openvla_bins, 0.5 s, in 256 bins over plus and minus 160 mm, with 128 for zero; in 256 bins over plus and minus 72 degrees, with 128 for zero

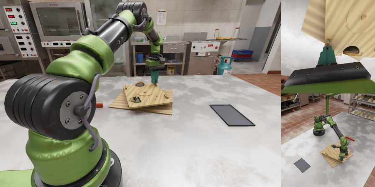R 80 -73 754, 1 90 43, -89 20 -40, 5. Camera 314, -1 -90 -43

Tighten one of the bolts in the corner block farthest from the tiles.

132 128 128 129 196 159 17
